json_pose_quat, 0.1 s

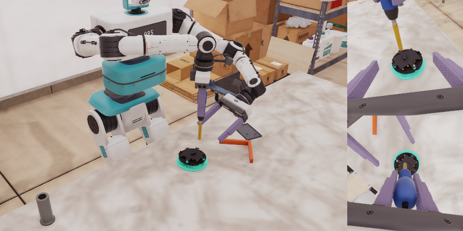R 520 -60 231, 0 0 -100, 64 -76 0, 35. L 521 0 118, -14 -86 -50, -99 16 -1, 122. Base. Camera 1320 -933 911, -63 58 -51, 67 74 1
{"right": {"position": [0.520, -0.060, 0.231], "rotation": [0.002, 0.939, 0.343, -0.002], "gripper": 0.035}, "left": {"position": [0.521, 0.000, 0.118], "rotation": [0.378, 0.558, -0.662, 0.328], "gripper": 0.122}, "base": [0.000, 0.000, 0.000]}

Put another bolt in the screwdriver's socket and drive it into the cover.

{"right": {"position": [0.520, -0.060, 0.232], "gripper": 0.025}, "left": {"position": [0.523, 0.035, 0.134], "rotation": [0.359, 0.579, -0.669, 0.296]}}
